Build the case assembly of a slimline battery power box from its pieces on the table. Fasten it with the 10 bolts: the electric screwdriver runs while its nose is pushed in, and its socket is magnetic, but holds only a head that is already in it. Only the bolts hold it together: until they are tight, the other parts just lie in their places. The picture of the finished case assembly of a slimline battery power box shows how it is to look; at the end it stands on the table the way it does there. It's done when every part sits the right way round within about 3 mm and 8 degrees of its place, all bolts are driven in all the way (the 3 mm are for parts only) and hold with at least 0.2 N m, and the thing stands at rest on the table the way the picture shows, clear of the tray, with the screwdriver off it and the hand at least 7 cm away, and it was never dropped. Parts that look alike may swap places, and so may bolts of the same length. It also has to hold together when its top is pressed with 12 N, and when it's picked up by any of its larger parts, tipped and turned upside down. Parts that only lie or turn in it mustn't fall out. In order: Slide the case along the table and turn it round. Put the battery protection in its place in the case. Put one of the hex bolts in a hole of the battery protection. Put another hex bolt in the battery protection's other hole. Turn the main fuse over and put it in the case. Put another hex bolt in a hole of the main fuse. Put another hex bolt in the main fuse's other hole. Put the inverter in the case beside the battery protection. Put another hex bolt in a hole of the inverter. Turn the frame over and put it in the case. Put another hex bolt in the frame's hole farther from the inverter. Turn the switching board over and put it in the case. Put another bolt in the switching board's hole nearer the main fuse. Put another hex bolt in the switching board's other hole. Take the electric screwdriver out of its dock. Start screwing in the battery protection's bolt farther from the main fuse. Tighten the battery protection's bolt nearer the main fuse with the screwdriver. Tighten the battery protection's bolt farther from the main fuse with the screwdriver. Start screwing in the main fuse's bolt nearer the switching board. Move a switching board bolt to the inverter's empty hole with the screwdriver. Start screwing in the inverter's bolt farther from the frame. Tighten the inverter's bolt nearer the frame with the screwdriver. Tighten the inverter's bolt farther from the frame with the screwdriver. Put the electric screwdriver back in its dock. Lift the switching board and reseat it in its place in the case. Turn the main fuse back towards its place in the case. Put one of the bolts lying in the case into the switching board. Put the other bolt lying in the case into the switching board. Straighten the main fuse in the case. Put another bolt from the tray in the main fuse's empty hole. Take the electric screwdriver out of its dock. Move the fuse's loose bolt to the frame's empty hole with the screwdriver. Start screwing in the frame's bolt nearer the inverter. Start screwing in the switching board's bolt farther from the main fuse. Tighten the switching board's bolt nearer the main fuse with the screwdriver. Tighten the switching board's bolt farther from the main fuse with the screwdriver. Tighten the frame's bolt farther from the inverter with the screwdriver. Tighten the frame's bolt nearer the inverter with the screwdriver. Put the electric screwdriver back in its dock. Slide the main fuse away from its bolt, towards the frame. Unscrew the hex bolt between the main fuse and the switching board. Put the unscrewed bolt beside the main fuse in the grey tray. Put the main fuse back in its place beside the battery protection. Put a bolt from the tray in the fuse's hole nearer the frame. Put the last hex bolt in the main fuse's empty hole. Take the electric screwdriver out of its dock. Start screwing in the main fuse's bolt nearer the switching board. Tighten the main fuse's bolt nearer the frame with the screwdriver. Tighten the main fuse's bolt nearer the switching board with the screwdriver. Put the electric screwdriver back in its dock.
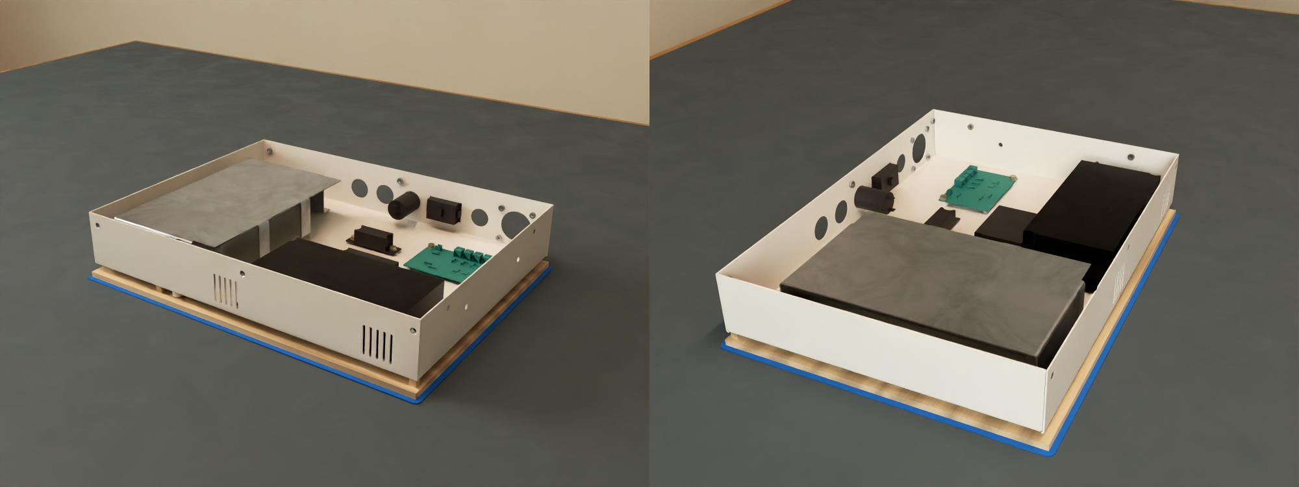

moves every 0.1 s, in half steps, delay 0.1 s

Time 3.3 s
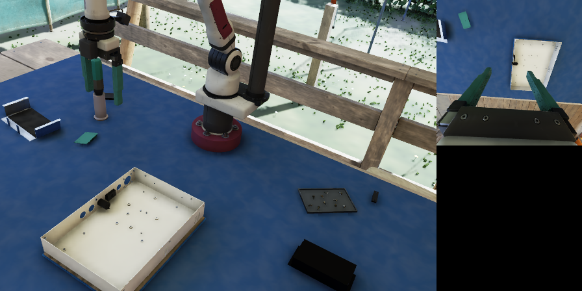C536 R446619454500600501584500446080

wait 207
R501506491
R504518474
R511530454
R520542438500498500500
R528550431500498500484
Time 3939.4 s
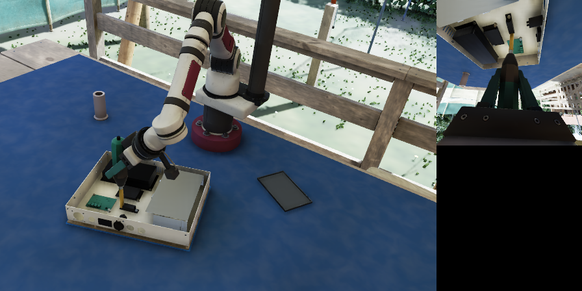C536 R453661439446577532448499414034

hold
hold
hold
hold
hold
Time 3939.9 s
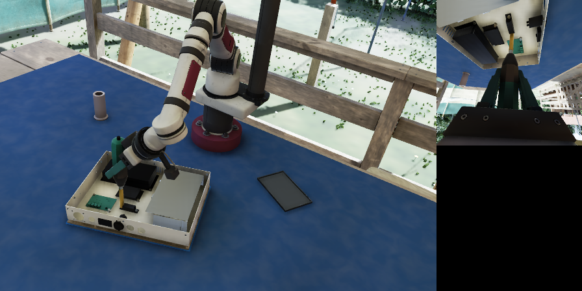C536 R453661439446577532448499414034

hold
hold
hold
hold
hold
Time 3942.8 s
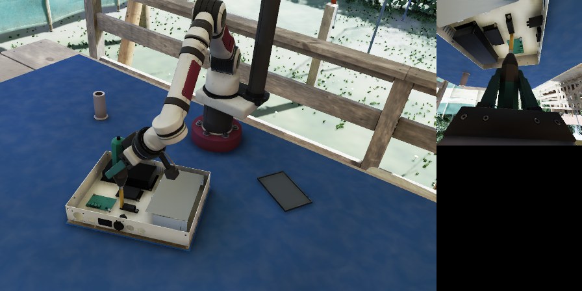C536 R453661439446577532448499414034

hold
hold
hold
hold
hold
hold
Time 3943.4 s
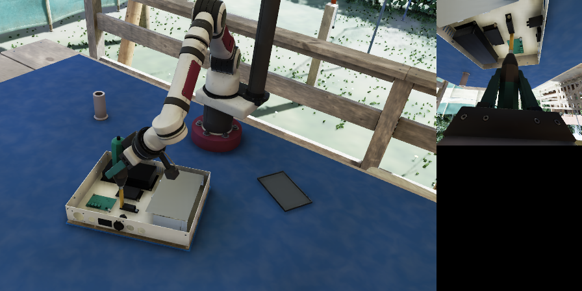C536 R453661439446577532448499414034

hold
hold
hold
hold
hold
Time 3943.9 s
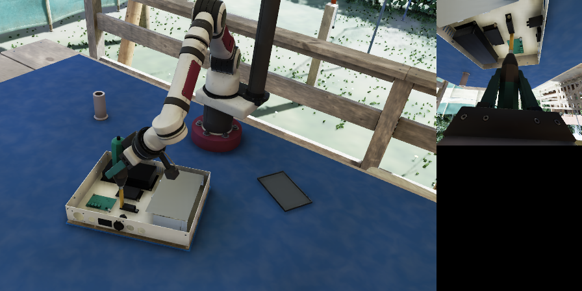C536 R453661439446577532448499414034

hold
hold
hold
hold
hold
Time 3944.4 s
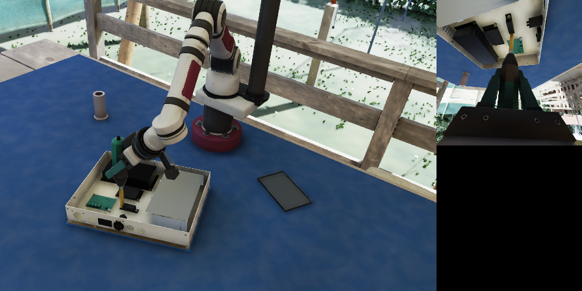C536 R453661439446577532448499414034

hold
hold
hold
hold
hold
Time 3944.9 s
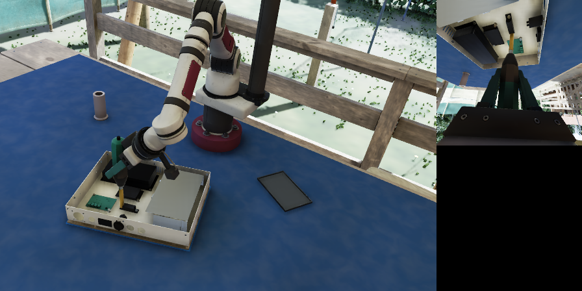C536 R453661439446577532448499414034

hold
hold
hold
hold
hold
hold
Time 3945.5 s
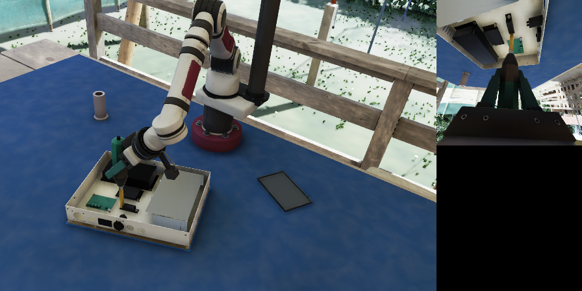C536 R453661439446577532448499414034

hold
hold
hold
hold
hold
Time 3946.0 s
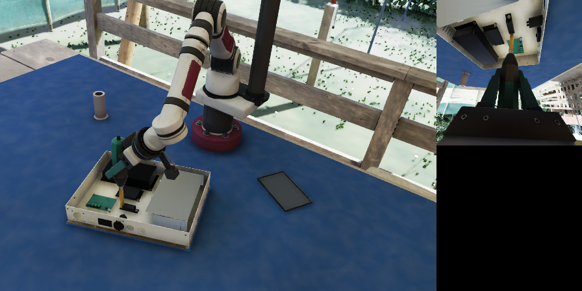C536 R453661439446577532448499414034

hold
hold
hold
hold
hold
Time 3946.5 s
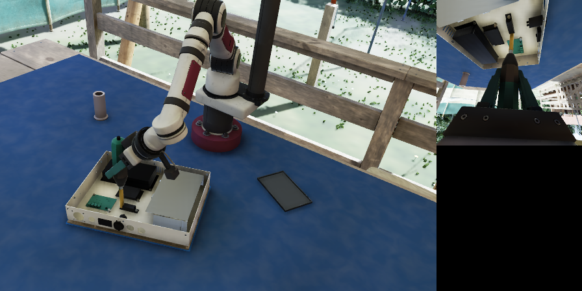C536 R453661439446577532448499414034

hold
hold
hold
hold
hold
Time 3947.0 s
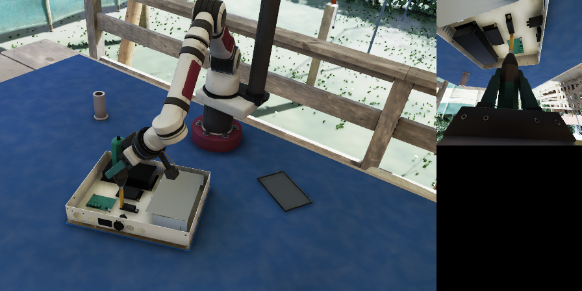C536 R453661439446577532448499414034

hold
hold
hold
hold
hold
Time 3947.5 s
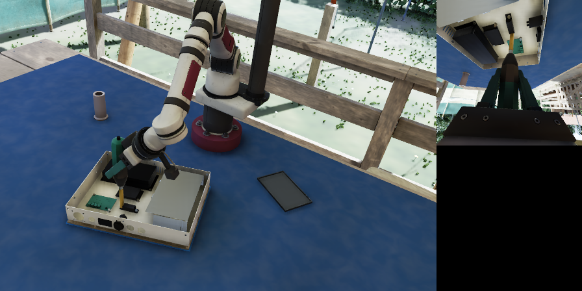C536 R453661439446577532448499414034

hold
hold
hold
hold
hold
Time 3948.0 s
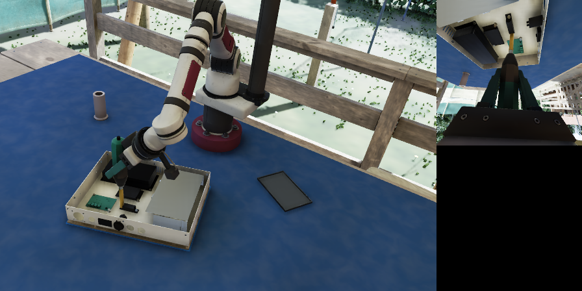C536 R453661439446577532448499414034

hold
hold
hold
hold
hold
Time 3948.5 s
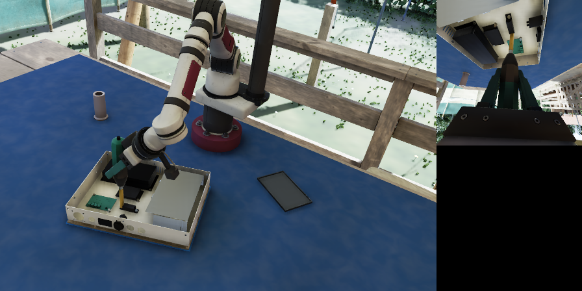C536 R453661439446577532448499414034

hold
hold
hold
hold
hold
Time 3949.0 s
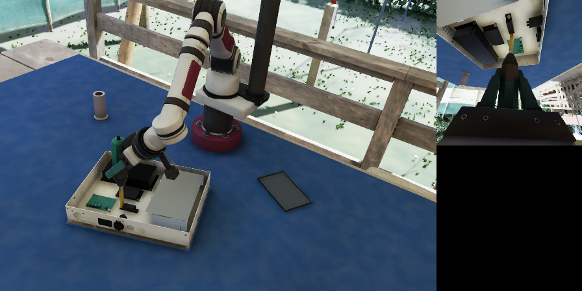C536 R453661439446577532448499414034

hold
hold
hold
hold
hold
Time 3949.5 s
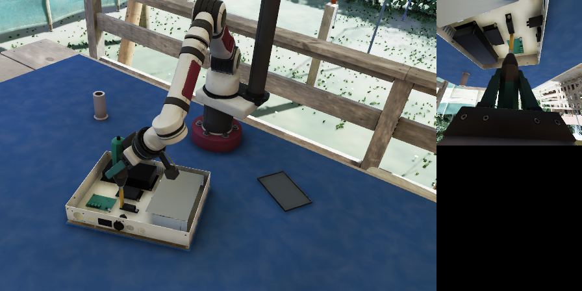C536 R453661439446577532448499414034

hold
hold
hold
hold
hold
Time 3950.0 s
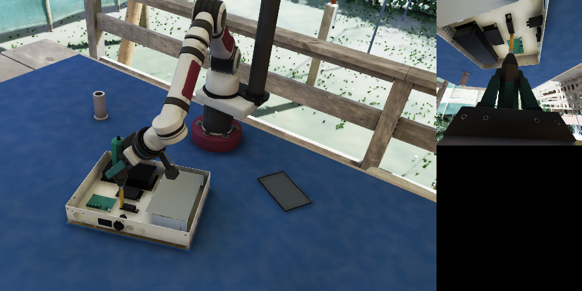C536 R453661439446577532448499414034

hold
hold
hold
hold
hold
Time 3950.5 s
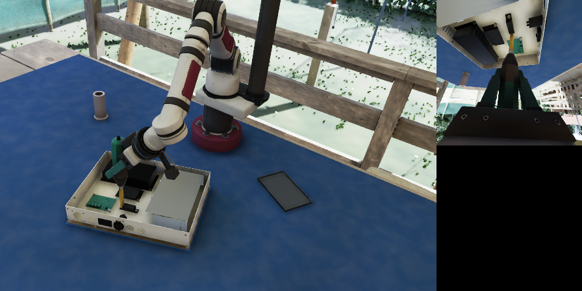C536 R453661439446577532448499414034

hold
R500496500
R500488500
R503476500
R510464497
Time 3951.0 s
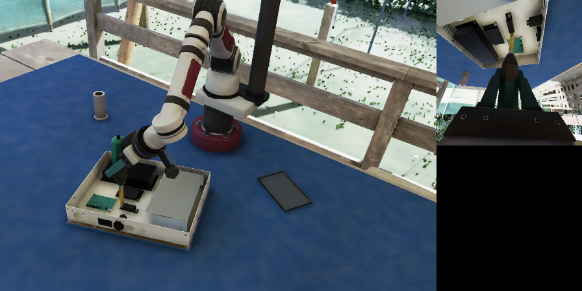C536 R453660439446577532448500414034

R521460495
R539464491
R547476490
R536496491
R521512495
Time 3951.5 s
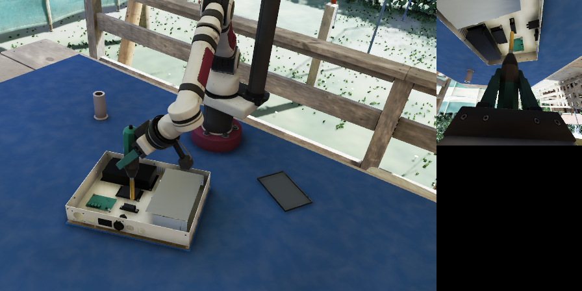C536 R462652437445577532448499414034

R508512499
R503506500500498500500
hold
R501498498500500500500
hold
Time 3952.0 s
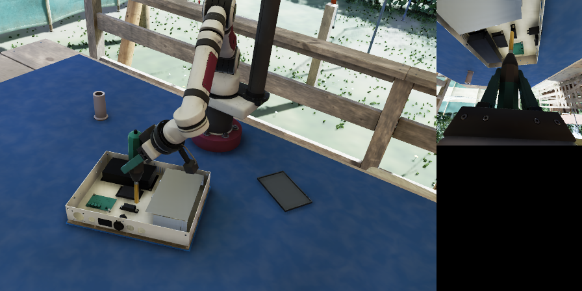C536 R463655437445577532449499414034

R500498500
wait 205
R501498498502500501500
R503500492508500503500
R505502486510500503500
R505506486512500504500
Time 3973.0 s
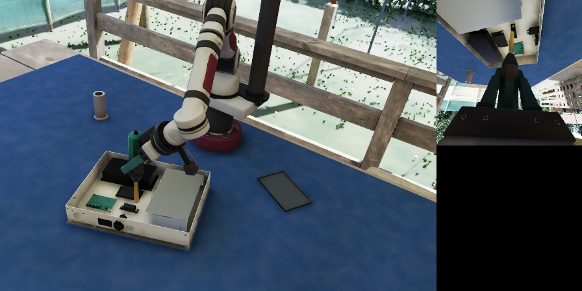C536 R463655436444576534448501414034

R505506486512500504500
R505504486512500504500
R505504486511498505500
R505504486511498505500
R504502488510500503500
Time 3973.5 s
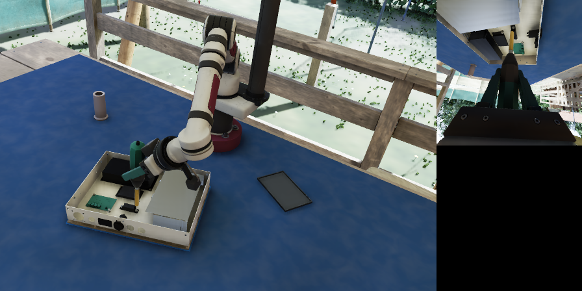C536 R465656432442569542448509415034

R502502487510500503500
R502502487509500504500
R504502488509500504500
R504502491508500503500
R503502490508500503500
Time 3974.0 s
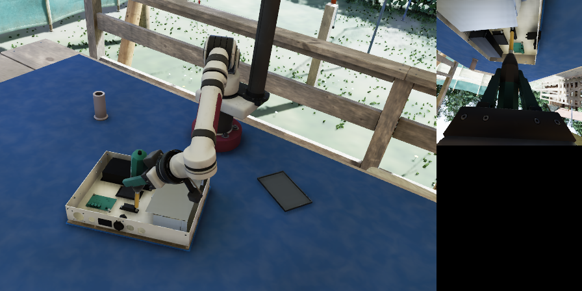C536 R466657429440563549448515416034

R501500488508500503500
R503500490508500503500
R503502492508498503500
R503502492508498503500
R501500491506500502500
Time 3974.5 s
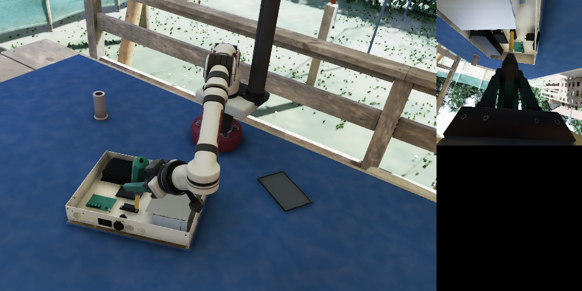C536 R467658426438557554447520417034

R501500491506500502500
R502500494506500502500
R502502494506500502500
R500506497
R500512503502500501500
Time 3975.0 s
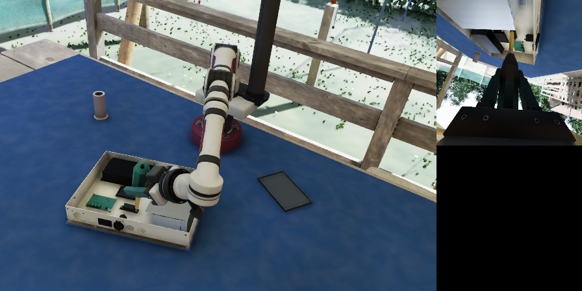C536 R467658424437553557447524419034

R499514504
R499508504
R500504503
R500500500
hold
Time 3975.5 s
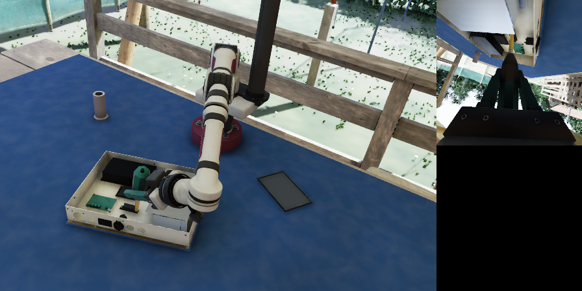C536 R467661425437552557447524419034

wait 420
R503500500
hold
R500498500
hold
hold
hold
hold
hold
R500500500
R500502500
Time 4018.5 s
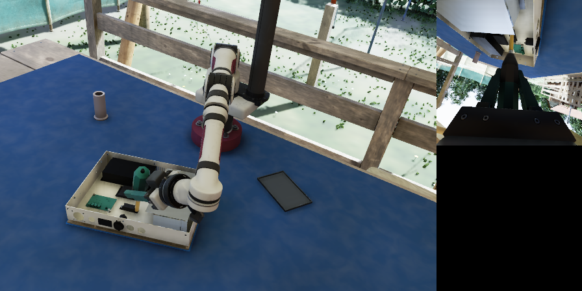C536 R467661425437552557447524419034

hold
R500502500
R499502502
hold
hold
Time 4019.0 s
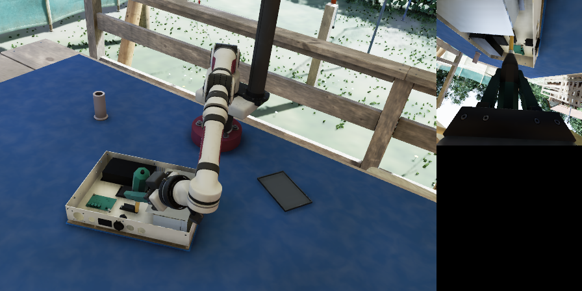C536 R467662425437552557447524419034

hold
hold
hold
hold
hold
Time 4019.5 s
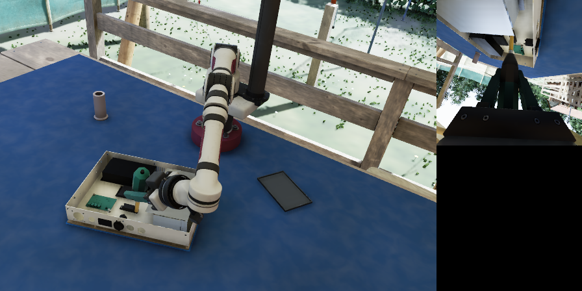C536 R467662425437552557447524419034

hold
hold
hold
hold
hold
hold
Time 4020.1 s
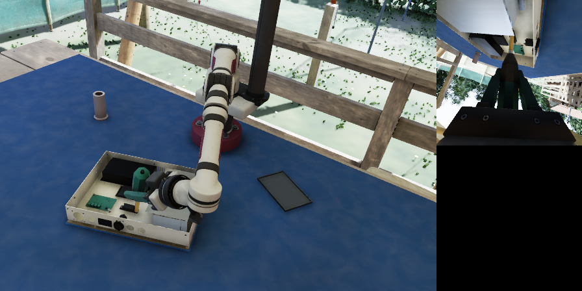C536 R467662425437552557447524419034

hold
hold
hold
hold
hold
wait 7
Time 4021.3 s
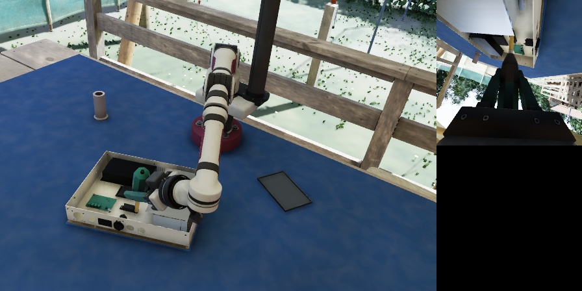C536 R467662425437552557447524419034

hold
hold
hold
hold
hold
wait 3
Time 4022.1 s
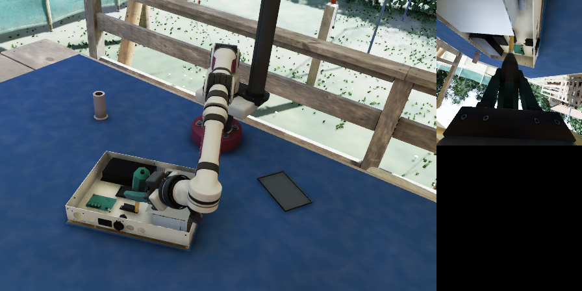C536 R467662425437552557447524419034

hold
hold
hold
hold
hold
hold
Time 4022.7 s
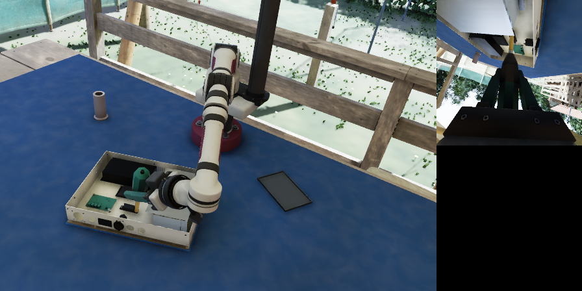C536 R467662425437552557447524419034

hold
hold
hold
hold
hold
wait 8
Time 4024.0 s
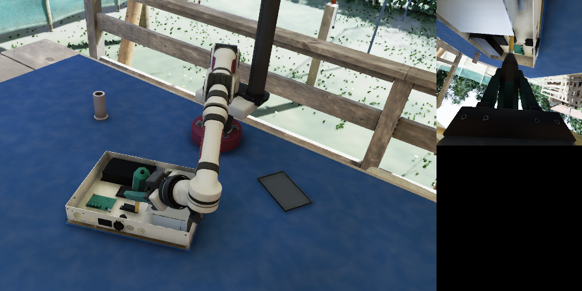C536 R467662425437552557447524419034

hold
hold
hold
hold
hold
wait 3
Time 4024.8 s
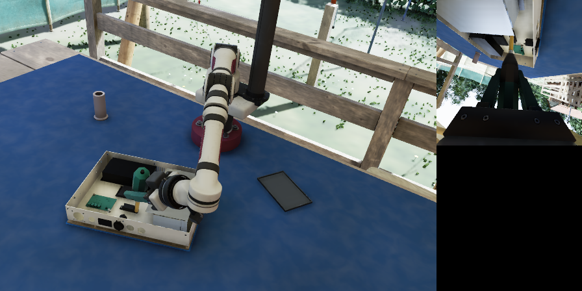C536 R467662425437552557447524419034

hold
hold
hold
hold
hold
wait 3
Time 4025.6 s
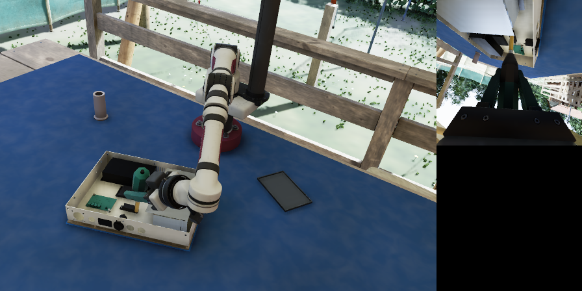C536 R467662425437552557447524419034

hold
hold
hold
hold
hold
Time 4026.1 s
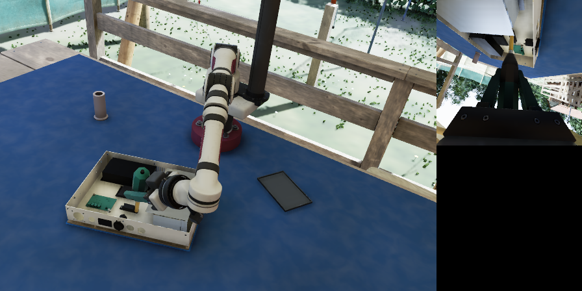C536 R467662425437552557447524419034

hold
hold
hold
hold
hold
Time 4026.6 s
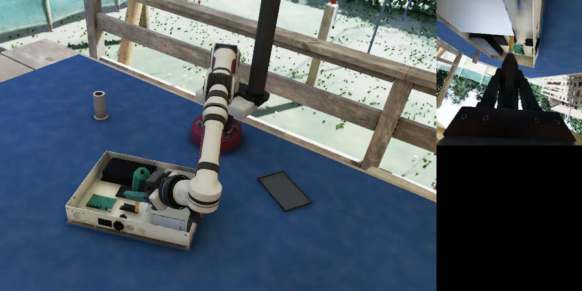C536 R467662425437552557447524419034

hold
hold
hold
hold
hold
hold
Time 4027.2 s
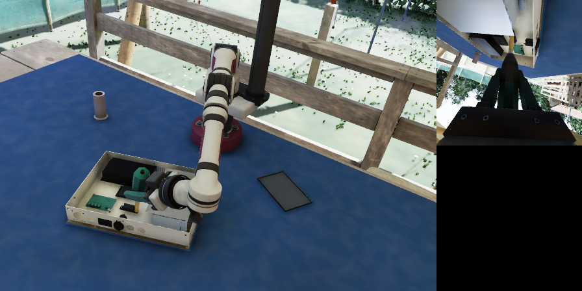C536 R467662425437552557447524419034

hold
hold
hold
hold
hold
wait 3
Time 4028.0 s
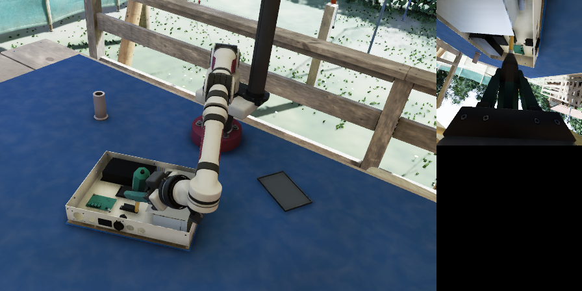C536 R467662425437552557447524419034

hold
hold
hold
hold
hold
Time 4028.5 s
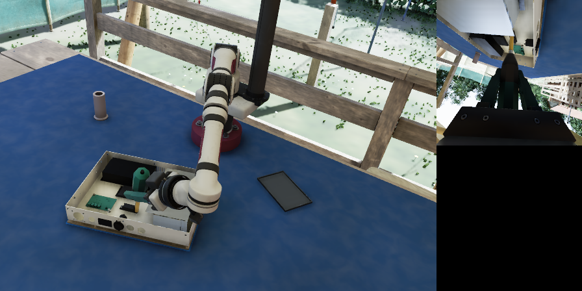C536 R467662426437552557447524419034

hold
hold
hold
hold
hold
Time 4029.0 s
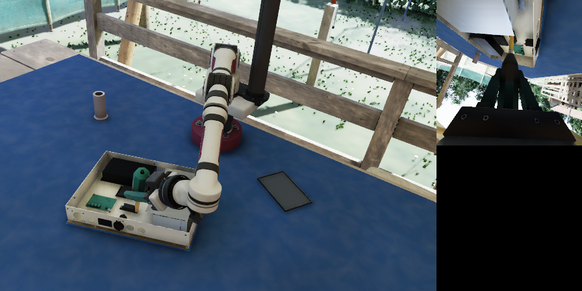C536 R467662425437552557447524419034

hold
hold
hold
hold
hold
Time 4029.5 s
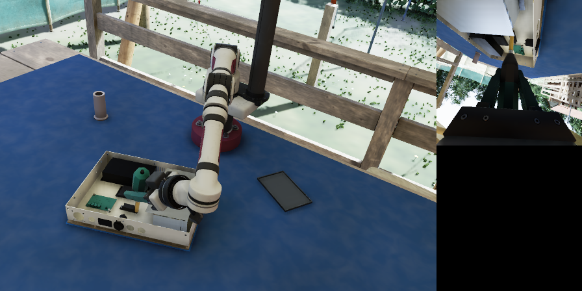C536 R467662425437552557447524419034

hold
hold
hold
hold
hold
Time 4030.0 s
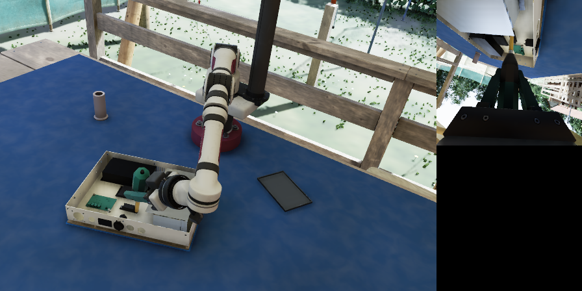C536 R467662425437552557447524419034

hold
hold
hold
hold
hold
hold
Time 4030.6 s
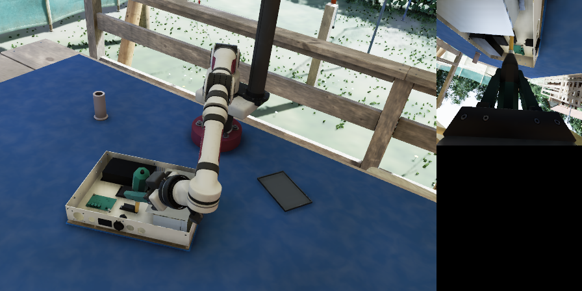C536 R467662425437552557447524419034

hold
hold
hold
hold
hold
hold
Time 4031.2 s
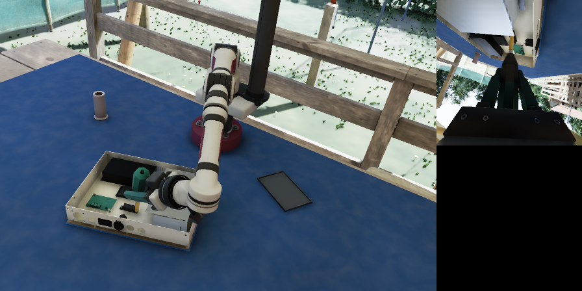C536 R467662425437552557447524419034

hold
hold
hold
hold
hold
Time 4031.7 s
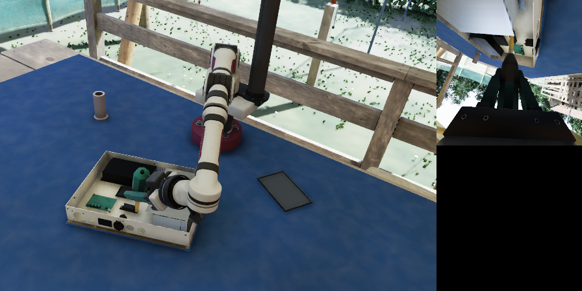C536 R467662425437552557447524419034

hold
hold
hold
hold
hold
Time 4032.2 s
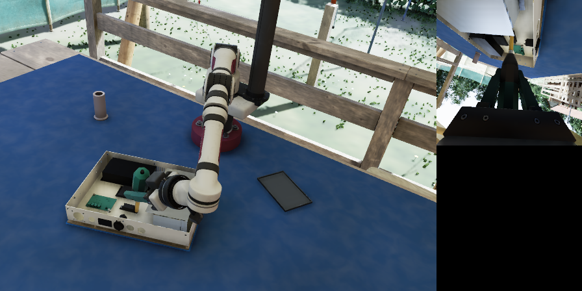C536 R467662425437552557447524419034

hold
hold
hold
hold
hold
